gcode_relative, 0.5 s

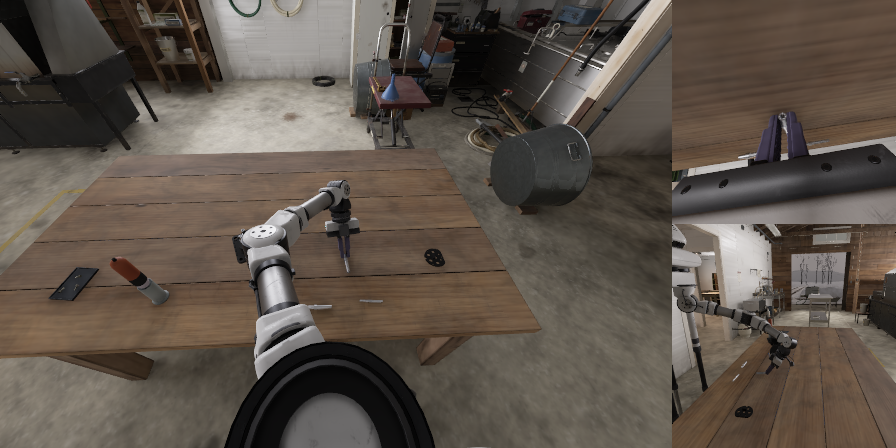R 732 -60 778, -58 -8 -81, 12 -99 1, 9. Base. Camera 249 -4 1479, 67 -3 -75, -5 -100 0

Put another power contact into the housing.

G91 G1 X0.5 Y44.7 Z63.8 A3.7 B-14.6 C5.5 S0.0
